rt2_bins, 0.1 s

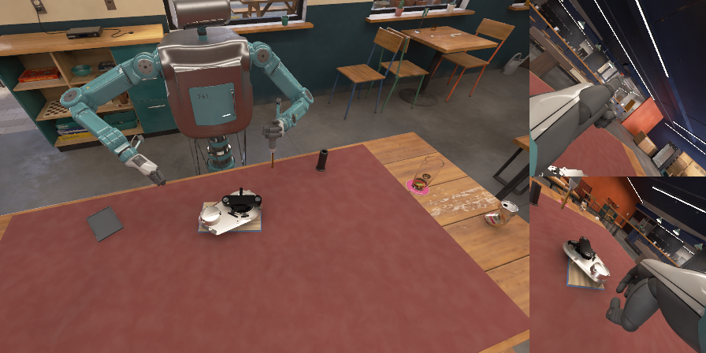R 457 -271 157, 14 22 -97, 78 58 24, 4, tips 18 33 106, 18 61 108, 7 43 74. L 481 109 341, 17 -97 17, -96 -20 -17, 0, tips 66 -94 80, 21 -36 71, 5 -38 72. Base. Camera 1187 -81 850, -67 21 -71, 29 96 1

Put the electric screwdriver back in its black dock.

0 128 128 128 128 128 128 245 128 128 128 128 128 128 128 128 128 128 128 128 128 128 128 255 128 128 128 128 128 128 128 128 128 123 134 128
